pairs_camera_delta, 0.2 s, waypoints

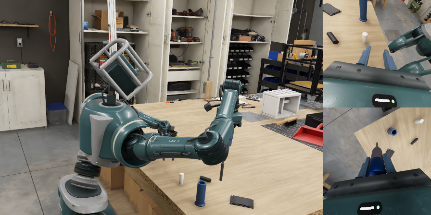R 247 127 1221, -5 96 28, -32 -28 90, 35. L 35 259 1627, 10 72 -69, -99 -3 -17, 37. Base. Camera 795, 6 -96 -28

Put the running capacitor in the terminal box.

R: position x=+0 y=-1 z=+0 grip=-35 | L: position x=+33 y=+35 z=-13 rotation rx=-6.3 ry=-7.3 rz=-4.8
